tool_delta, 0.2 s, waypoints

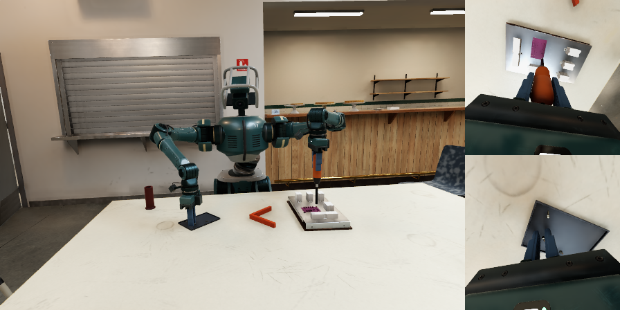R -180 452 1022, 0 100 0, 21 0 98, 11. L 337 256 1083, 0 100 1, 0 -1 100, 34. Base. Camera 467, -1 18 98, 100 4 0

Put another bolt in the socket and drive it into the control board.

R500500486500500500500 L500500499501500499466 B500500500
